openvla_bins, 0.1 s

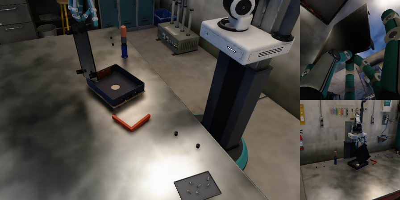R -301 -355 968, -17 88 44, -80 14 -59, 4, tips 0 -6 145, 89 -29 145, 8 10 145, -8 10 145, -89 -29 145. Base. Camera 773, 2 -76 -65

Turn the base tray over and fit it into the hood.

128 128 128 130 127 127 7 128 128 128 128 128 128 128 128 128 128 128 128 128 128 128 128 128 128
